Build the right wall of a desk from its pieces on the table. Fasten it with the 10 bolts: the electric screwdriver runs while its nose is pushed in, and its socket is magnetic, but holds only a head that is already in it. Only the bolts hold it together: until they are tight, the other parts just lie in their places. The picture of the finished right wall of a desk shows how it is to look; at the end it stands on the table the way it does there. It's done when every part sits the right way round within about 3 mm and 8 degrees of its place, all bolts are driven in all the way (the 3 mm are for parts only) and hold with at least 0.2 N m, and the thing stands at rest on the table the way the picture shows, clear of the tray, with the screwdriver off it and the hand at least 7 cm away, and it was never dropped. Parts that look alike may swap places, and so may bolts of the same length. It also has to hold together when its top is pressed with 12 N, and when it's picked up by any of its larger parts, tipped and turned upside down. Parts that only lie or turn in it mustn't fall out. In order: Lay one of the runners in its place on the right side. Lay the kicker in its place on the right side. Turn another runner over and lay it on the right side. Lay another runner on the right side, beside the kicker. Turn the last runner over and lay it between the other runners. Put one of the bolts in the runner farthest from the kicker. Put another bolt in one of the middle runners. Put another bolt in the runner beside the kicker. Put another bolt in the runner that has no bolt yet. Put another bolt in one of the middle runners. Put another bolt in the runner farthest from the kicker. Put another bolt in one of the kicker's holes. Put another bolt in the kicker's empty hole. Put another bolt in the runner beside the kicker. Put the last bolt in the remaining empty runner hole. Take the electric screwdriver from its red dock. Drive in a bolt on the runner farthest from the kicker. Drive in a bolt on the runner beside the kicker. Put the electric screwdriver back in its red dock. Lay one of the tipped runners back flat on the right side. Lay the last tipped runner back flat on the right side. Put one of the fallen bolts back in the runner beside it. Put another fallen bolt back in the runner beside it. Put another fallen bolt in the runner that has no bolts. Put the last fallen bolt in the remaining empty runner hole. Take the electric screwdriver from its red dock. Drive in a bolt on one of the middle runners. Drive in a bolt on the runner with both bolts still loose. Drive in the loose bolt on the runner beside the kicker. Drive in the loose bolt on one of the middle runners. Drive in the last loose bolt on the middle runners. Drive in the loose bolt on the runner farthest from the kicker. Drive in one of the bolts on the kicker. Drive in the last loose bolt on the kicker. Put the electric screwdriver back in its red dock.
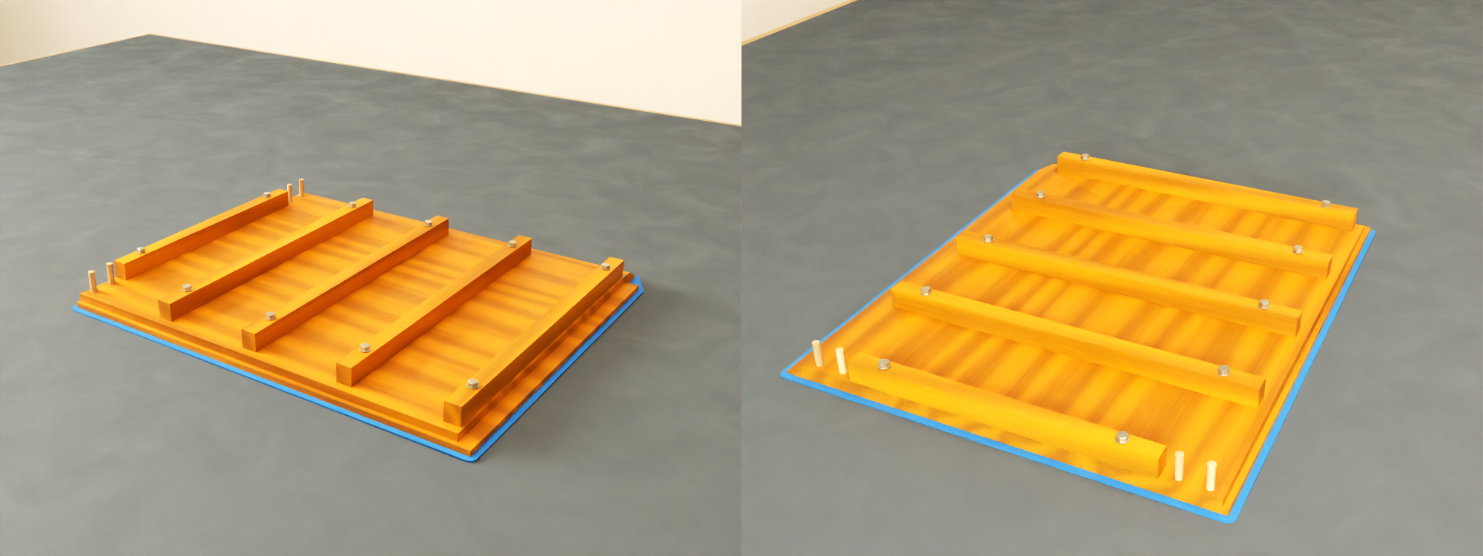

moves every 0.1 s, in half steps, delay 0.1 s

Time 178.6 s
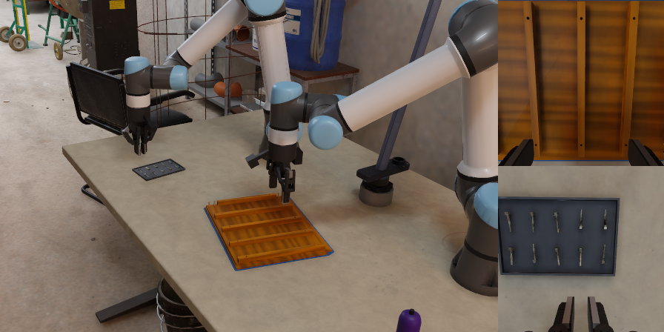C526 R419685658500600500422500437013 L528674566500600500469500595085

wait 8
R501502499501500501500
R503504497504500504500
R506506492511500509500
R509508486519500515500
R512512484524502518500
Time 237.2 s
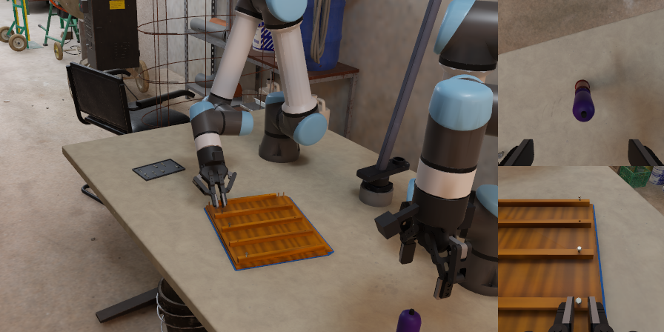C526 R488687577523568430405500469013 L572628416500600500469500595085

R482464534508496503500
R473472551512494505500
R465484566517492507500
R459494577522490507503
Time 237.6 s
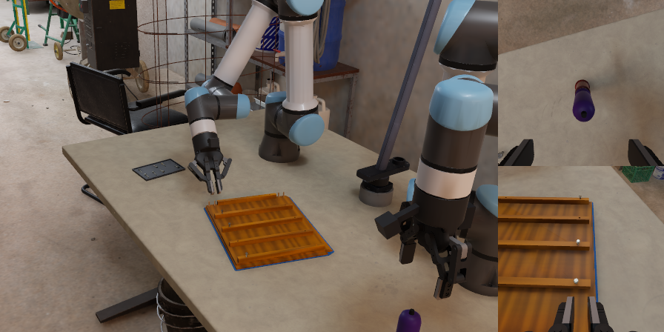C526 R483680586523572435406500466013 L572628416499600500469500595085

R454498584525488510503
R452500585525488510495
R452504585525488510500
R452504588526488511500
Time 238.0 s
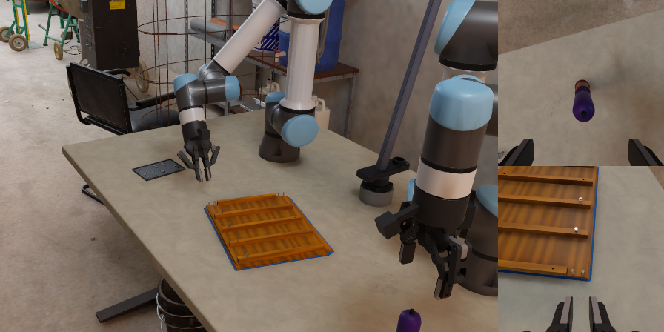C526 R474680604523583449409499458016 L572628416499600500469500595085

R454506589526488511505
R452506591525488513500
R452506588523488511500
R452504588525488513500
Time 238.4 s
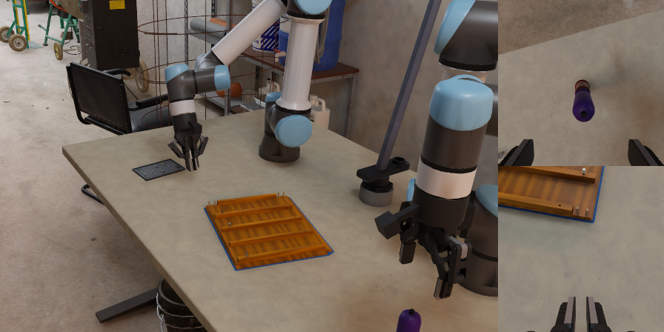C526 R464681623519592465413499450011 L572628416499600500469500595085

R451502586523488514500
R449502588523488514500
R449502588523488514500
R451502586523488514503
